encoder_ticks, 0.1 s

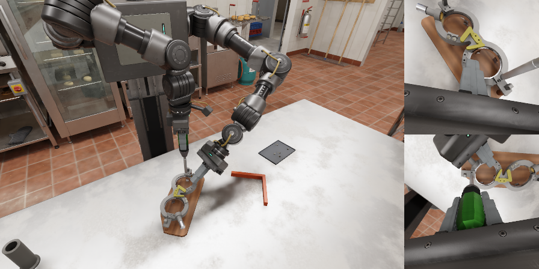R joints 108 -9 -120 95 -56 15 -57, 465 28 193, 0 -1 -100, 94 -34 0, 33. L joints 67 32 -103 92 -20 3 -120, 527 41 66, 13 -76 -64, -98 -17 0, 0. Torso joints 770. Base. Camera 1018 -119 642, -75 29 -59, 38 93 -2
3275,1950,683,3128,1406,2217,1402,33,2805,2411,878,3089,1826,2083,683,0,770,0,0,2048

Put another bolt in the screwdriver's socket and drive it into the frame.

3276,1954,683,3129,1406,2219,1400,1,2805,2411,878,3089,1826,2082,683,0,770,0,0,2048
